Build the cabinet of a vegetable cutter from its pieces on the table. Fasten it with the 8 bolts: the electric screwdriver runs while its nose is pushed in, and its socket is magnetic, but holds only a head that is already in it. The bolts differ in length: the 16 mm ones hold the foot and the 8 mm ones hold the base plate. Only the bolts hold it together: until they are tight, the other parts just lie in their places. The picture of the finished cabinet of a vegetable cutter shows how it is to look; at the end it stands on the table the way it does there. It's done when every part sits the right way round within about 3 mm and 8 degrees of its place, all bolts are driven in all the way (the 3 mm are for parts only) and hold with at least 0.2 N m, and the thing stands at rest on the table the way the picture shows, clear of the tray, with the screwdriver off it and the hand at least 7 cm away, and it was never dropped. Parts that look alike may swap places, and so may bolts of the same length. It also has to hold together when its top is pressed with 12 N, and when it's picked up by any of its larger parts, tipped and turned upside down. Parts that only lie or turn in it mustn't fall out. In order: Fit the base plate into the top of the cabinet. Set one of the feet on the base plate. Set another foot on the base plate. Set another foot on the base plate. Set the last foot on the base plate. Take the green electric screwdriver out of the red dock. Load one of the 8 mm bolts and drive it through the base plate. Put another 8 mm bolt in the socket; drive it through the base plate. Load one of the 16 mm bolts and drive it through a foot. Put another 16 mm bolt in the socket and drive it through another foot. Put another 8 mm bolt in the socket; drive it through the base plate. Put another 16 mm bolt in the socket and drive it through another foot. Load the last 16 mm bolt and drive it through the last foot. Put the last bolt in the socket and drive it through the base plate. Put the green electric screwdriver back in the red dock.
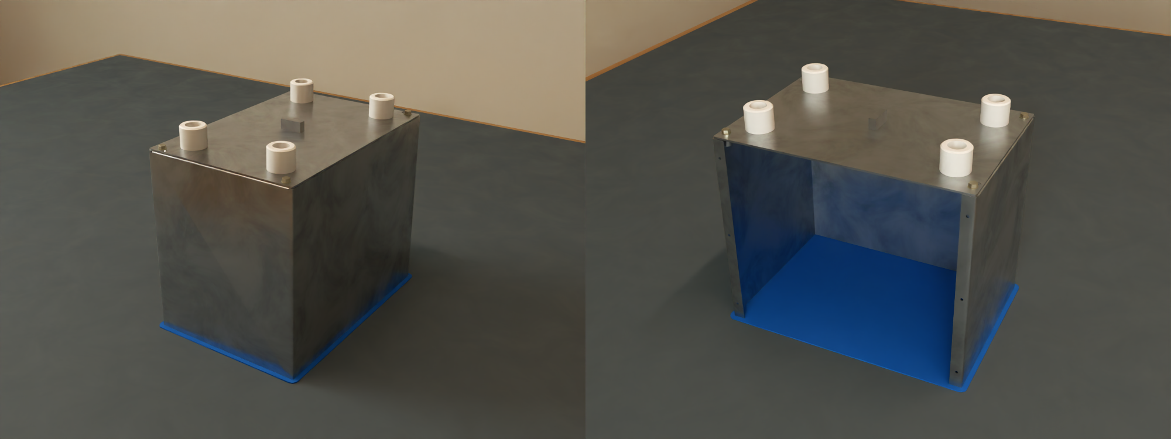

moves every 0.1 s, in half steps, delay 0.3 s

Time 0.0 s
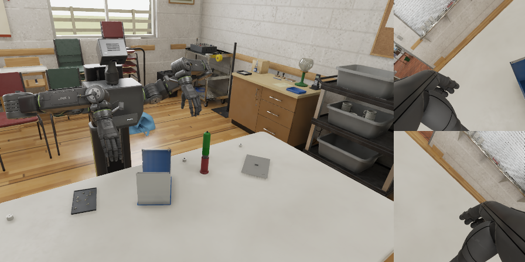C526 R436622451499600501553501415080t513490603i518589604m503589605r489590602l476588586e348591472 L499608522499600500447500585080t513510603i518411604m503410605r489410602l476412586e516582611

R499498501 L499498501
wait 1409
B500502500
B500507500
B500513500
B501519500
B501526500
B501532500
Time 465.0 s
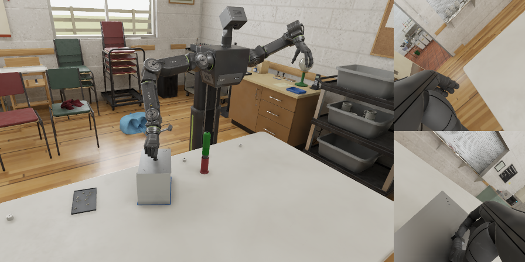C526 R466657491501597475507475403000t515531591i516546592m506538552r492536547l482535543e449580586 L651566611500600500447500585080t513510603i518411604m503410605r489410602l476412586e668540700

hold
hold
hold
hold
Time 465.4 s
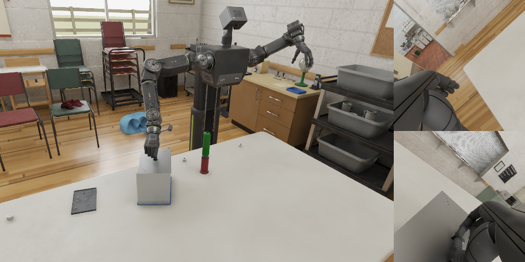C526 R466657491501597474507474404000t515531591i516546592m506538552r492536547l482535543e449580586 L651566611500600500447500585080t513510603i518411604m503410605r489410602l476412586e668540700

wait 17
R500496503500500500500
R500496503503500500500
R499496501507500501500
R499496501511500500500
R500496503511500500500t502515491
hold
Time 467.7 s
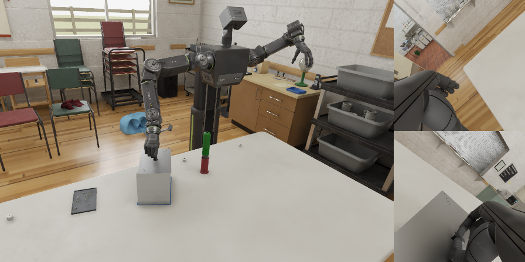C526 R466657491501597476507476403000t515531591i516546592m506538552r492536547l482535543e449580586 L651566611500600500447500585080t513510603i518411604m503410605r489410602l476412586e668540700

R500496503499500499500
R499496504492500500500
R499494504487500499500
R499494504487498499500
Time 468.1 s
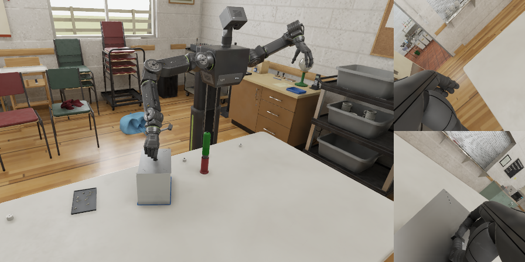C526 R466657491501598481507481402000t515531591i516546591m506538552r492536547l482535543e450580586 L651566611500600500447500585080t513510603i518411604m503410605r489410602l476412586e668540700

R499494504490498499500
R500498503501500501500
hold
hold
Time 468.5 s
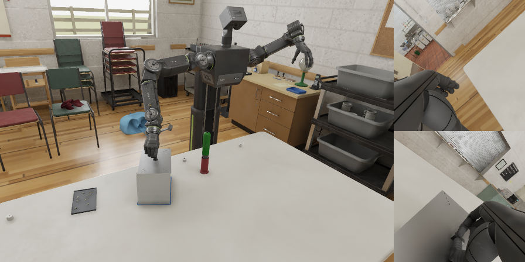C526 R466657491502597476507476403000t515531591i516546592m506538552r492536547l482535543e450580586 L651566611500600500447500585080t513510603i518411604m503410605r489410602l476412586e668540700

hold
hold
hold
hold
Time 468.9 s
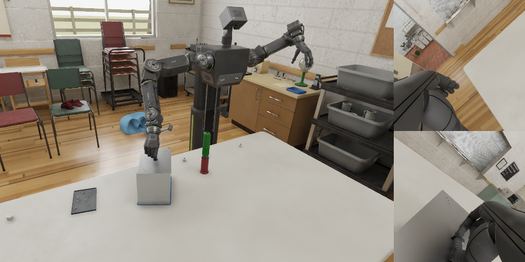C526 R466657491501597477506477403000t515531591i516546592m506538552r492536547l482535543e450580586 L651566611500600500447500585080t513510603i518411604m503410605r489410602l476412586e668540700

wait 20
R500498503501500499500
R500498503504500499500
R500500503506500500500
R500500503507500499500
hold
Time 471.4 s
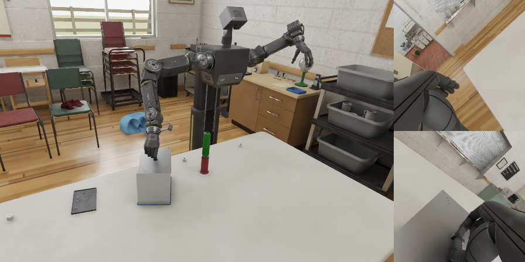C526 R466657491501598478506478403000t515531591i516546592m506538552r492536547l482535543e450580586 L651566611500600500447500585080t513510603i518411604m503410605r489410602l476412586e668540700

R499498504499500499500
R499498504490500499500
R499496504486500500500
R499496504487498499500
